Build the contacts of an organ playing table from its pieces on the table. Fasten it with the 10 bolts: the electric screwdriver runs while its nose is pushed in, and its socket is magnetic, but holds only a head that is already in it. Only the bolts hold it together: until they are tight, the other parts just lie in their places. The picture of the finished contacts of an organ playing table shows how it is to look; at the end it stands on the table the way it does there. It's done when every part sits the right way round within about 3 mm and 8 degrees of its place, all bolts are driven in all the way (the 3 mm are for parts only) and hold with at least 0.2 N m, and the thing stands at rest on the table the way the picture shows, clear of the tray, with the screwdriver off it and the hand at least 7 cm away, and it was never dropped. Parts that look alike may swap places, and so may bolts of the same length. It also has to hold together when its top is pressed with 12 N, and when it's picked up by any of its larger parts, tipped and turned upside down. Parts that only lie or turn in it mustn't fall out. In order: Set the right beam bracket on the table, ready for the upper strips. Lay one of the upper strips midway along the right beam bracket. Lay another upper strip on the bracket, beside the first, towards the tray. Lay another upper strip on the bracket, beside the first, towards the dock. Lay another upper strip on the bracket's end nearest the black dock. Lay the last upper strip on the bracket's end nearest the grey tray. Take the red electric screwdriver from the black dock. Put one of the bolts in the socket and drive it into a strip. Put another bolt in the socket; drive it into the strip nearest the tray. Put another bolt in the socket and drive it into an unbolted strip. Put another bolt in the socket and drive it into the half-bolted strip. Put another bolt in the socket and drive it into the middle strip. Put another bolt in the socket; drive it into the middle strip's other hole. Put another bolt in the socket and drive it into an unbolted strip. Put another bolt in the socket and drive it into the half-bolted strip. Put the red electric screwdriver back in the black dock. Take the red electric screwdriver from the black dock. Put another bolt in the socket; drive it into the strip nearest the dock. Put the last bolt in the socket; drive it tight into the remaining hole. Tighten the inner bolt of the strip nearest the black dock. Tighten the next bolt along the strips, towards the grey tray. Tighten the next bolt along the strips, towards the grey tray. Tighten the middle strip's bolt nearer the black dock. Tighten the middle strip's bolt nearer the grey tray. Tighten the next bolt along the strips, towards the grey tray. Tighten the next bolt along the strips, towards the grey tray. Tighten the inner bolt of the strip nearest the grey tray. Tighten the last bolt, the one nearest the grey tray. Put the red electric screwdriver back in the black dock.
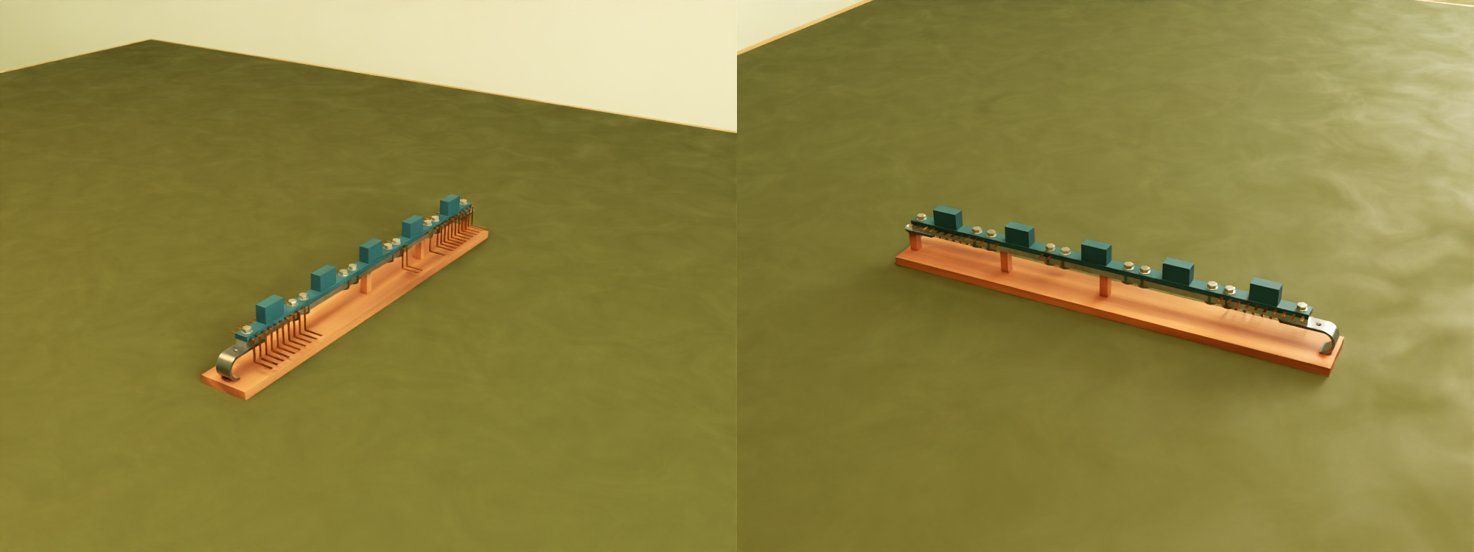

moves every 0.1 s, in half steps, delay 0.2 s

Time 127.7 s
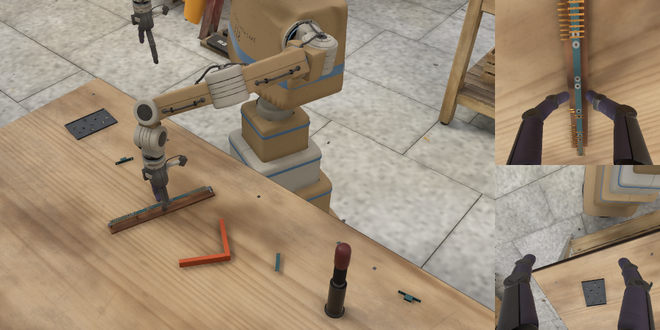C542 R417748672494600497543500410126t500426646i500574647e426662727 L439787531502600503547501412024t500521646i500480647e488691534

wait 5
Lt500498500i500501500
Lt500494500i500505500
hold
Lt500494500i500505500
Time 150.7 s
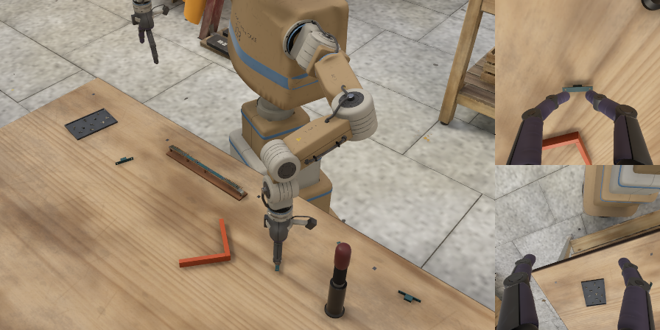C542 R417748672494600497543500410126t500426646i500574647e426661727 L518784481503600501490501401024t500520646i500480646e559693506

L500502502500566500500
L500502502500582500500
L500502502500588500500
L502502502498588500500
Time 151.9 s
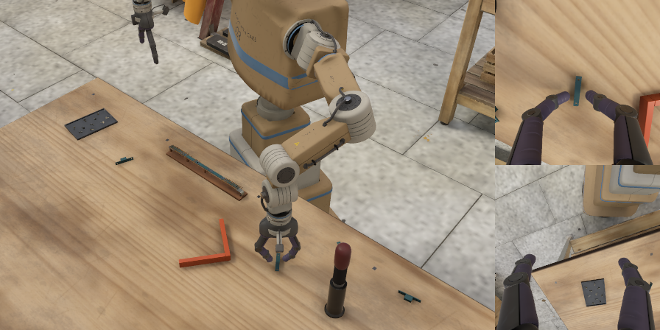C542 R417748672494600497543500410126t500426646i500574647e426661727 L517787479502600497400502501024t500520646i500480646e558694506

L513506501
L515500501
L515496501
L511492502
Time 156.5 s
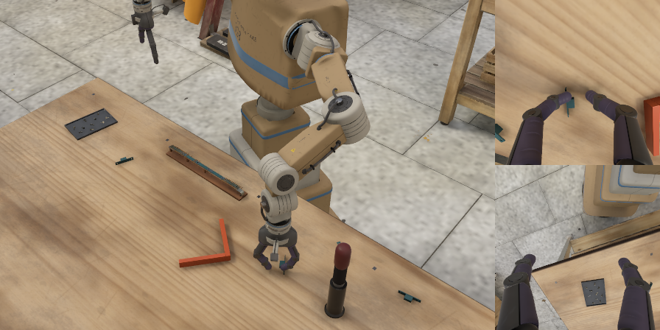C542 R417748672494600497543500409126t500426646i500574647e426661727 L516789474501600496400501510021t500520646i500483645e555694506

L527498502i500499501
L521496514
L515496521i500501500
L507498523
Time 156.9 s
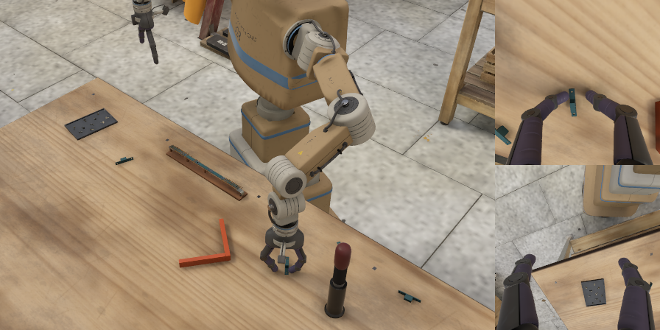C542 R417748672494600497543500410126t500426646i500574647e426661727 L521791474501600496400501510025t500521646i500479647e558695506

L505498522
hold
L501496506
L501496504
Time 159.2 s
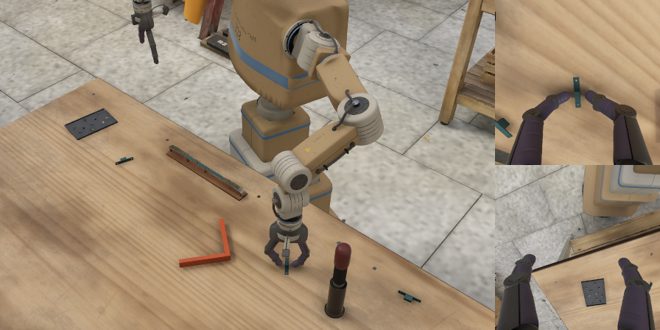C542 R417748672494600497543500410126t500426646i500574647e426661727 L523791478501600496400501510021t500518646i500481647e563696507

Lt500495500i500506500
Lt500495500i500506500
Lt500495500i500506500
Lt500499500i500502499
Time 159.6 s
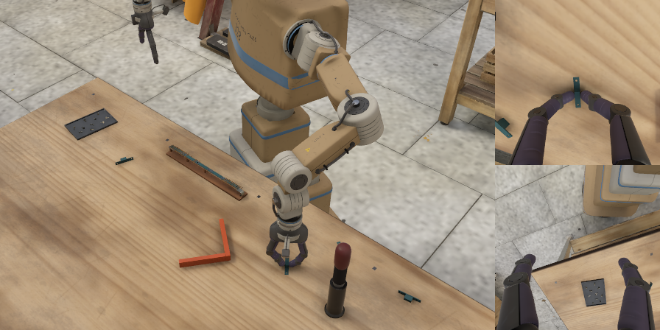C542 R417748672494600497543500410126t500426646i500574647e426661727 L523791478501600496400501510007t500512646i500488647e563696507

Lt500497498i500507496
Lt500493496i500512494
Lt500491496i500514494
hold
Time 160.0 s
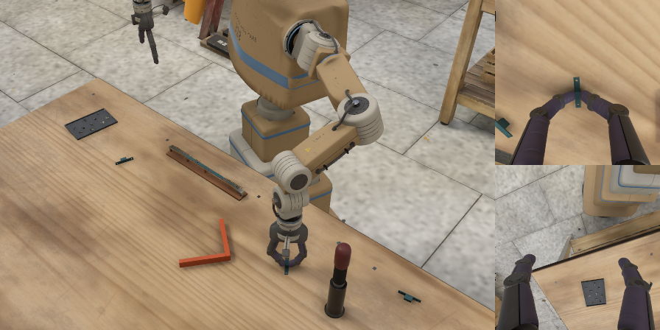C542 R417748672494600497543500410126t500426646i500574647e426661727 L523791478501600496400501510004t500511646i500490647e563696507

Li500512495
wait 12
L500492502
L502482502
L501466504
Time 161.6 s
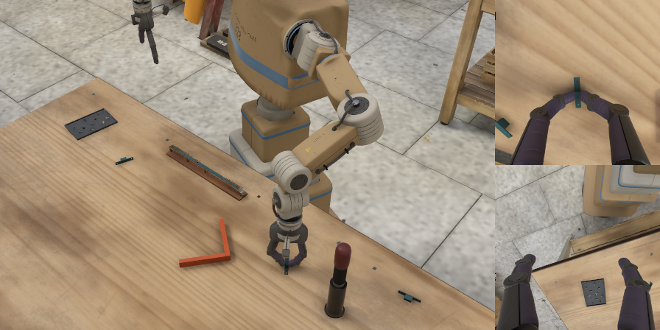C542 R417748672494600497543500410126t500426646i500574647e426661727 L523791478501600496400501510003t500510646i500491646e563696507

L499446506
L493438514500498498500
L480446533500490498500
L467460554500484498500
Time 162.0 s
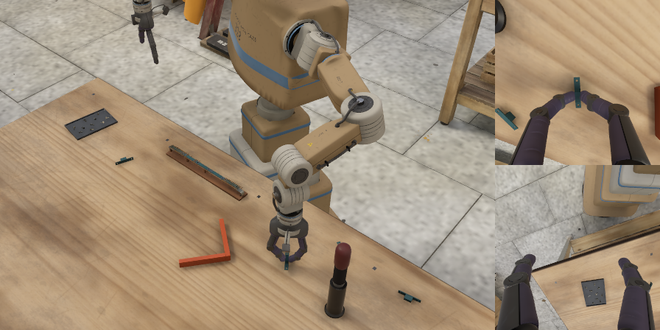C542 R417748672494600497543500410126t500426646i500574647e426661727 L522785479500600496400501510003t500510646i500491646e565696507

L455476575502478500500e481482496
L449488587502472500500
L444494592502470500500
L445496596502470500500e448476495
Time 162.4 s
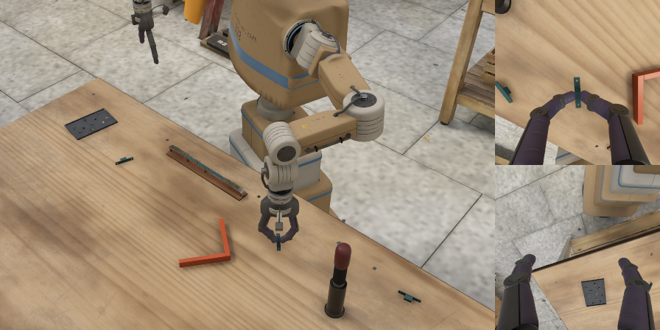C542 R417748672494600497543500410126t500426646i500574647e426661726 L516777488501600496400501499003t500510646i500491646e564693507

L443494598502470502500
L445490596502470502500
L441490598502470502500
L441494596502470502500
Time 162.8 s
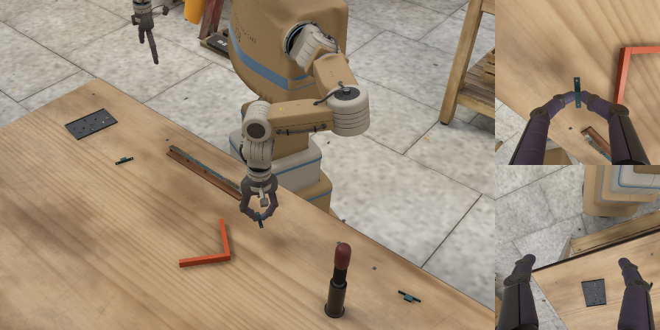C542 R417749672494600497543500409126t500426646i500574647e427662727 L505776507502600496402501478003t500510646i500491646e554689506

L442494594502470502500
L442494594502470500500
L441494598502470500500e394478531
L441494598502470502500
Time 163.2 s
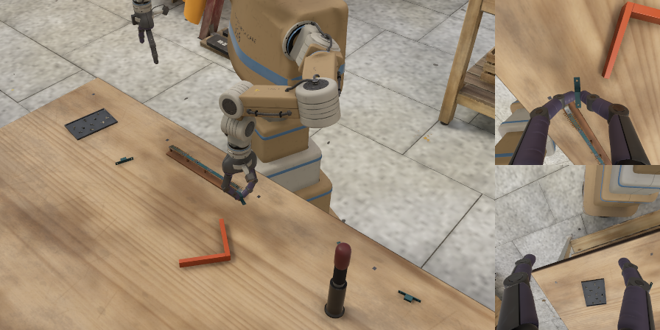C542 R417748672494600497543500410126t500426646i500574647e427662727 L493775527502600497409501457003t500510646i500491646e536684507

L442494594502470502500
L444494592502472502500
L448498585502474502500
L455502575502476502500
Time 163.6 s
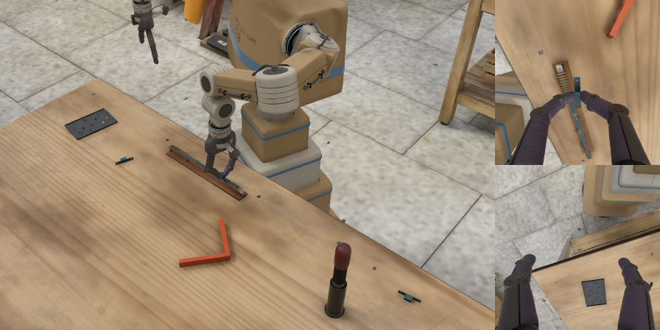C542 R417748672494600497543500410126t500426646i500574647e427662727 L480774547503600498421501439003t500510646i500491646e514680515

L465512558502484502500
L474520542500492502500
L482528530e465516528
L489528523
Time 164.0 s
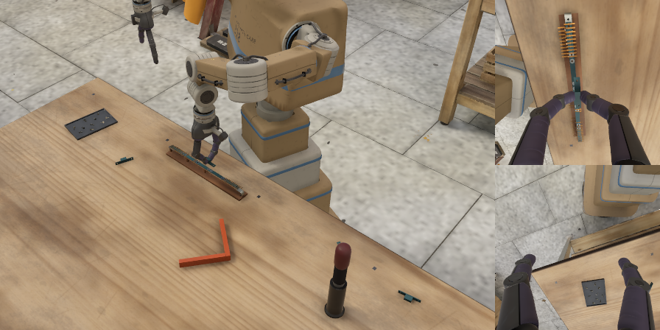C542 R417748672494600497543500410126t500426646i500574647e427662727 L470775563503600499432501427003t500510646i500491646e499681525

L493520514
L498512509
hold
hold
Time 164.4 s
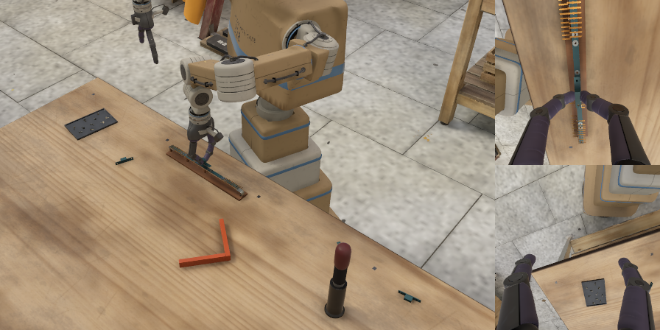C542 R417748672494600497543500410126t500426646i500574647e427662727 L467781568503600499433501426003t500510646i500491646e493684530

hold
hold
L502498500t500492496
hold
hold
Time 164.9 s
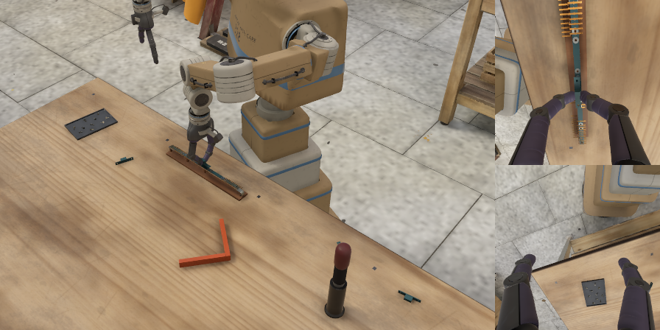C542 R417748672494600497543500410126t500426646i500574647e427662727 L466782569503600499433501426003t500510646i500491646e493685530

hold
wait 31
L502500498502500498500
L502504498503498497500
L502508498503498497500
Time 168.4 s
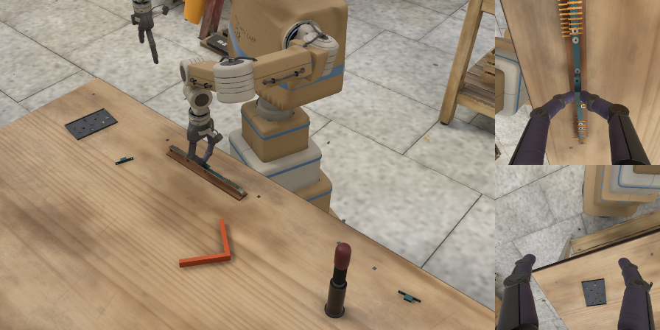C542 R417748672494600497543500410126t500426646i500574647e427662727 L466782569503600499432501426002t500510645i500491646e493685530

L502506498503500497500
L502504500
L502502500
L502502500
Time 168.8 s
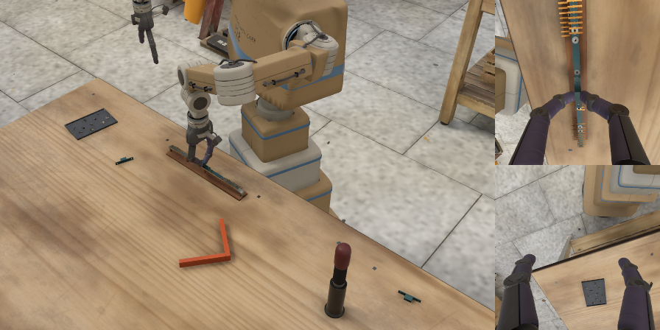C542 R417748672494600497543500410126t500426646i500574647e427662727 L466783568505600501433504426002t500510645i500491646e493687530

hold
L502502500
L502498500
Lt500493497
hold
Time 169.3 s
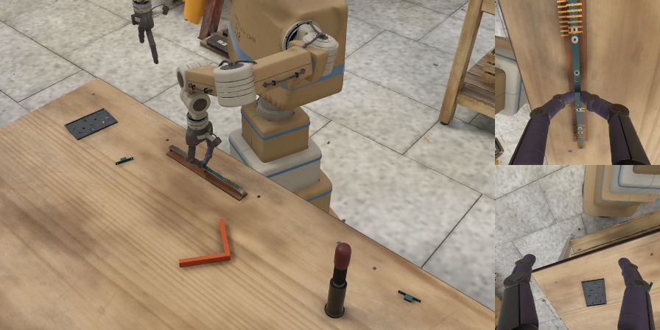C542 R417748672494600497543500410126t500426646i500574647e427662727 L466784568505600502433505426002t500510645i500491646e493687529

hold
hold
hold
hold
hold
hold
hold
hold
hold
hold
hold
hold
hold
hold
hold
hold
hold
hold
hold
hold
hold
hold
hold
hold
hold
hold
hold
hold
hold
hold
L504498499
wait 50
Li500513494
hold
hold
hold
hold
hold
hold
hold
hold
hold
hold
hold
hold
hold
hold
hold
hold
hold
hold
hold
hold
hold
hold
hold
hold
hold
hold
hold
hold
hold
hold
hold
hold
hold
hold
hold
hold
hold
Lt500494498i500510496
Lt500498499i500504498
Lt500501500i500499500
Lt500503500i500497500
Lt500505500i500495500
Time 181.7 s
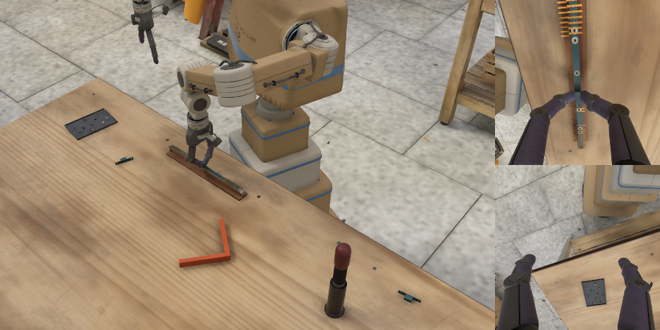C542 R417748672494600497543500410126t500426646i500574647e427662727 L466784568505600502433505426004t500511645i500490646e493687529

Lt500506500i500493500
Lt500504500i500495500
hold
hold
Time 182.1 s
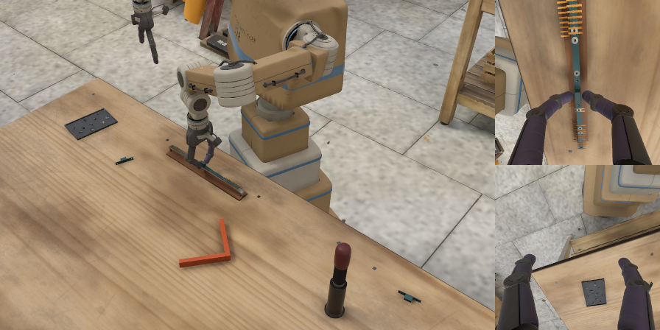C542 R417748672494600497543500410126t500426646i500574647e427662727 L466784568505600502433505426015t500516646i500485646e493687529

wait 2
L502486500
L504472499
L503454497
L507444494
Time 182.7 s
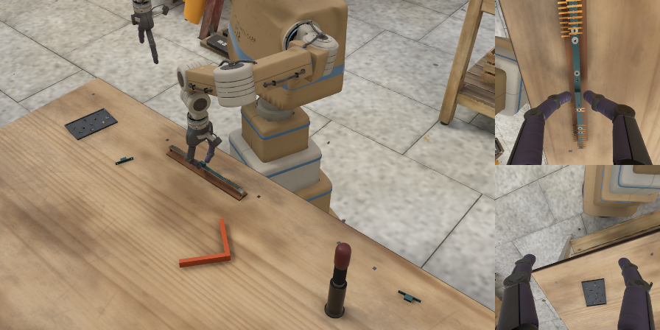C542 R417748672494600497543500410126t500426646i500574647e427662727 L466783568505600502433505426018t500517646i500483646e493687529

L515446476
L526458458
L537472435e558468463
L546480419
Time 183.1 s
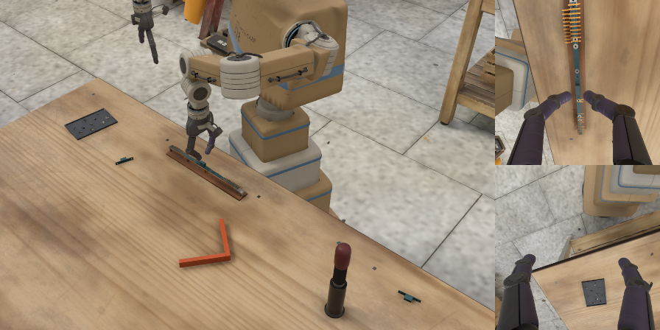C542 R417748672494600497543500410126t500426646i500574647e427662727 L468773566505600501433504426018t500517646i500483646e497680527

L549484414
L548486418e575496459
L538490437
L526492460
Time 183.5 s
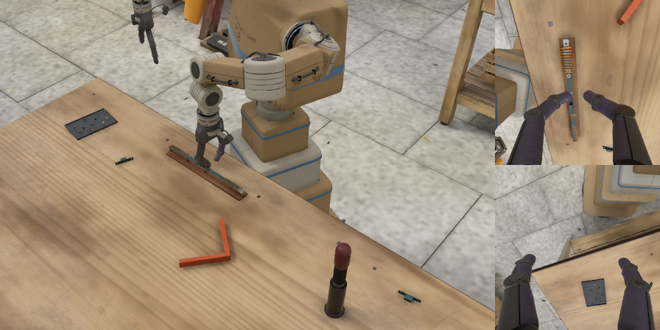C542 R417748672494600497543500410126t500426646i500574647e427662727 L476769551505600502433504426018t500517646i500483646e512676517

L514494481
hold
hold
L500498502
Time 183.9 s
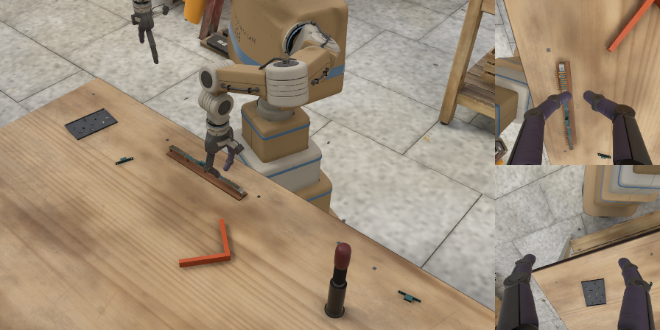C542 R417748672494600497543500410126t500426646i500574647e427662727 L482767541505600502433505426018t500517646i500483646e522676513

hold
hold
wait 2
B500502507
B500505520
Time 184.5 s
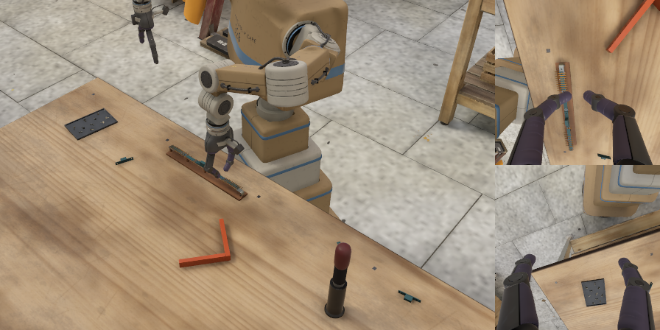C542 R417748672494600497543500410126t500426646i500574647e427662727 L482767540505600502433505426018t500517646i500483646e522676513

B499508537
B499511551
B499514561
B498516569
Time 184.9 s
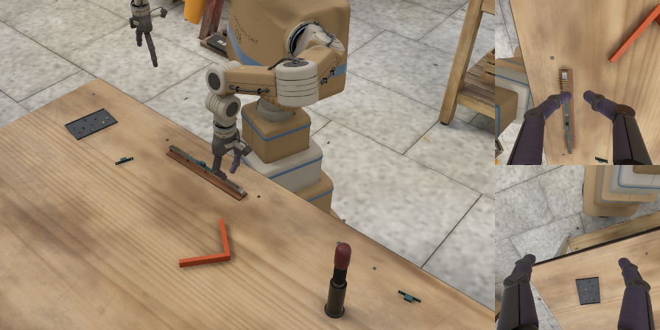C542 R417748665494600497548500412126t500426646i500574647e423662720 L488767537505600502437505422018t500517646i500483646e530676512

B498517571
B499516568
B499514560
B499511546
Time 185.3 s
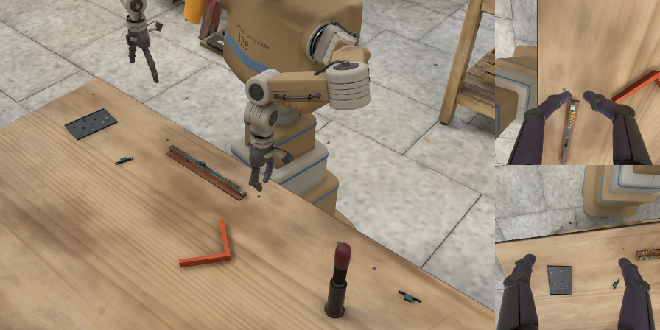C542 R418748639495600496563500423126t500426646i500574647e414662694 L513767527504600503453505412018t500517646i500483646e558676510

B499508530
B500504514
hold
hold
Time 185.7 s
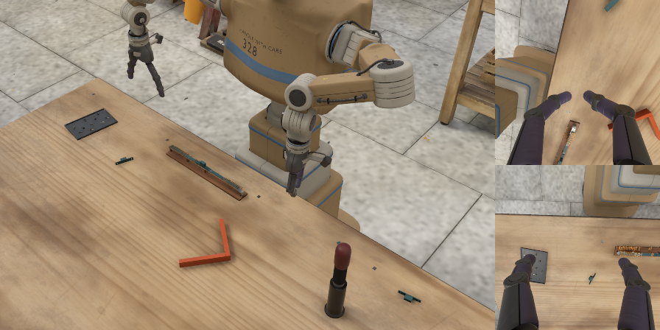C542 R423748620495600495573500432126t500426646i500574647e411662674 L532768522504600504466505406018t500517646i500483646e579676512

hold
hold
hold
hold
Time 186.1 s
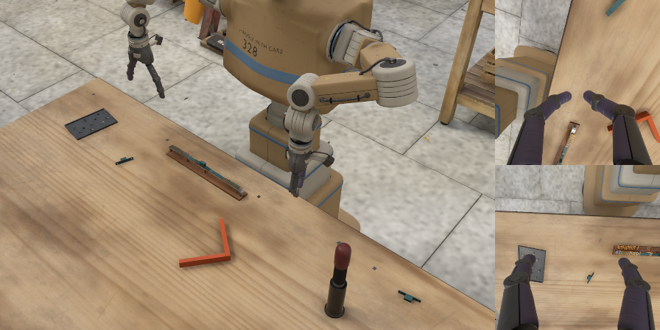C542 R423748620495600495574500433126t500426646i500574647e411662673 L533767522504600503466505406018t500517646i500483646e580676512

hold
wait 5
Rt500502500i500498500
R500500498500492500500t500512500i500488500
R498504492500480500500
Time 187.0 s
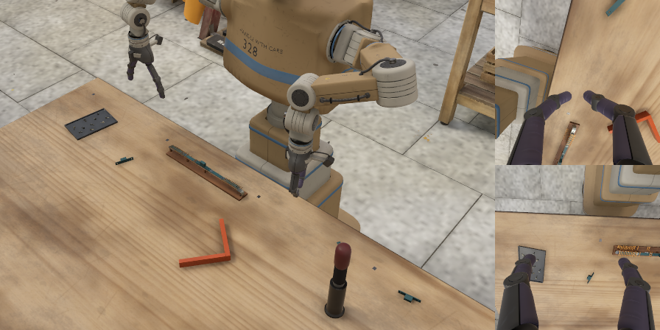C542 R423748620495600495574500433126t500426646i500574647e411662674 L533767522504600503466505406018t500517646i500483646e580676512

R494510483500458500500t500510499i500489499
R491514475500438500500t500507499i500490499
R487516468498424500500t500506500i500489500
R484518464498418500500t500505500i500488500e504502460
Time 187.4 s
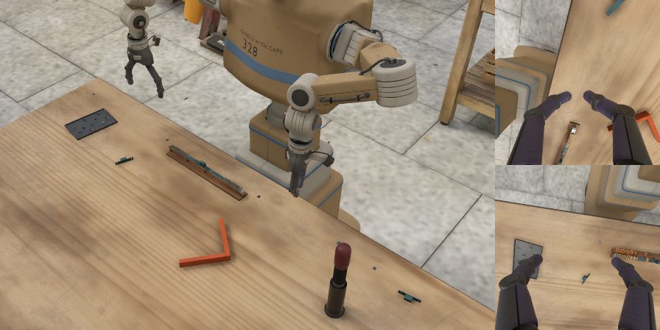C542 R423750618496600495583500445107t500438646i500561647e411663671 L533767522504600503466505406018t500517646i500483646e580676512

R484520464498414500500t500506500i500487500
R486520464498414500500t500507500i500488500e498520460
R486520464498414500500t500508500i500488500
R484520464498414502500t500508500i500488500e498526460
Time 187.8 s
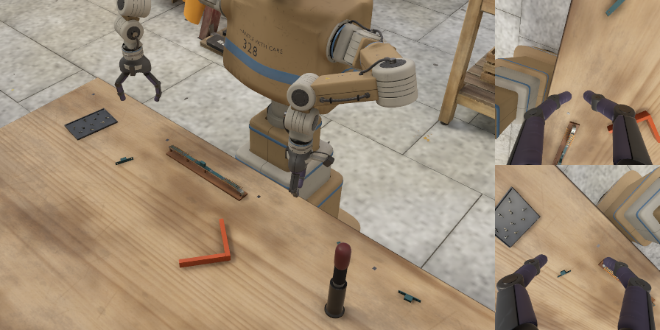C542 R421754613500600494600500500085t500445646i500547647e411663664 L533767522504600503466504406018t500517646i500483646e580675512

R484520464498416502500t500508500i500488500
R486522462498414500500t500508500i500488500
R486520462498414500500t500509500i500488500e505524458
R484522463498410500500t500512500i500495500
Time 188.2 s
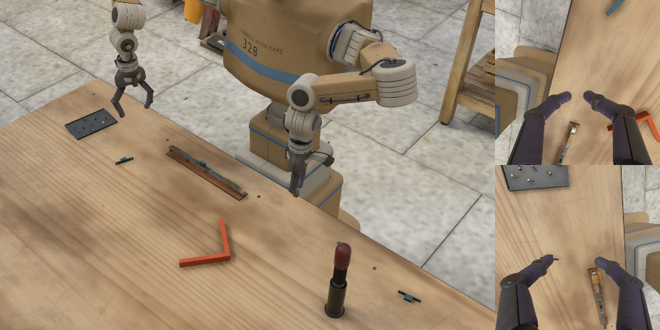C542 R417759607504600495581500559061t500455646i500533647e411668656 L533767522504600503466504406018t500517646i500483646e580675512

R484522463498410502500t500512500i500495500e506528460
R484520463498410502500t500512500i500496500
R484520464498412500500t500509500i500499500e510528459
R484520464498414500500t500509498i500484495
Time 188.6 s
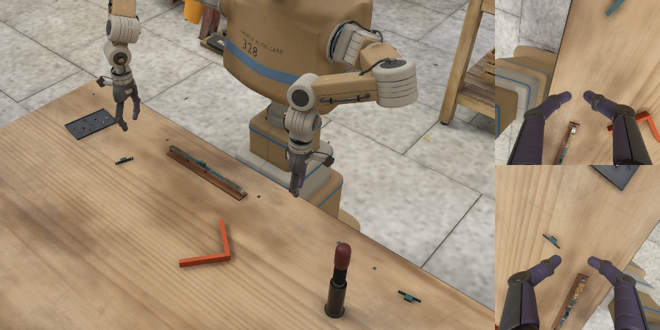C542 R412764601506600498531500595038t500469646i500524647e412673647 L533767522504600503466505406018t500517646i500483646e580676512

R484526464498424500500t500520492i500468485e514532458
R487530466498442502500t500525488i500462479
R489538470498464502500t500496503i500512505e514546460
R490542471498484500500
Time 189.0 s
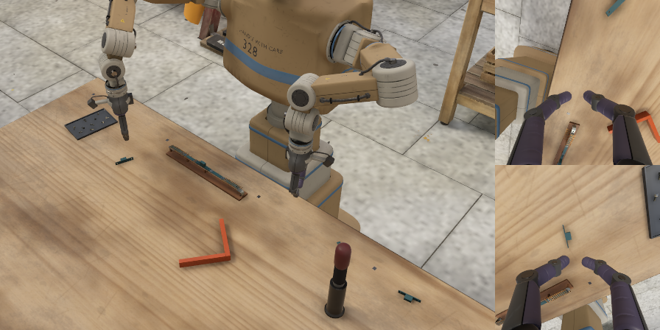C542 R406769594507600502471500596008t500483643i500508642e415678639 L533767522504600503466504406018t500517646i500483646e580676512

R492538479498496500500
R493524485
R497514495t500499500
hold
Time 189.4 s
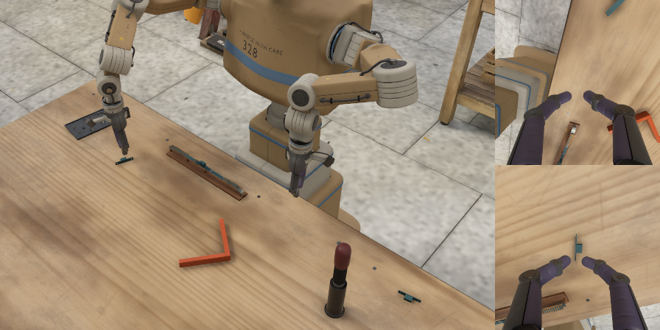C542 R403778587506600503456500590020t500480646i500516646e418686632 L533767522504600503466505406018t500517646i500483646e580676512

Ri500501500
hold
hold
hold
hold
